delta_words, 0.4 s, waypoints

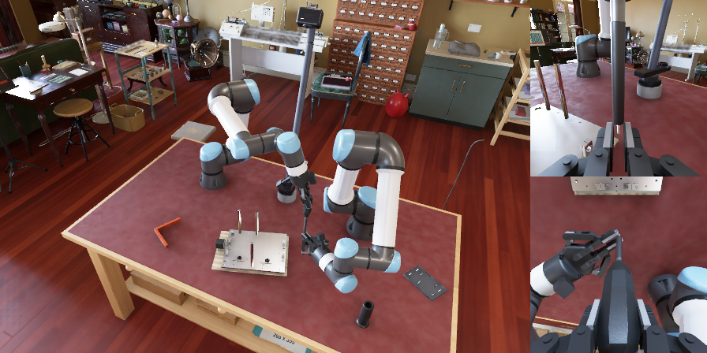R 184 919 1048, 33 94 -3, 9 0 100, 32. L 196 1112 1027, -42 13 90, 91 0 42, 10. Camera 1252, 1 61 79, 100 -2 0

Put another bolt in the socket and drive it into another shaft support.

R up 1 tipaway 0 close 10 L right 1 near 3 tipleft 1 open 1
